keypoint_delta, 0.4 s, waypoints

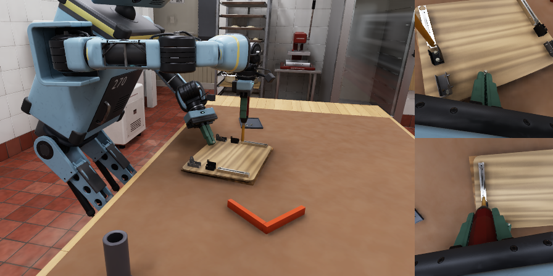R 135 295 1059, 0 100 0, -23 0 -97, 30. L 20 395 1036, 40 74 -54, -80 0 -60, 2. Base. Camera 426, 1 35 94, 100 -2 0

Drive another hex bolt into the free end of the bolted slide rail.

R500501500493499470507500529 L501501500503500503496500498 B500500500
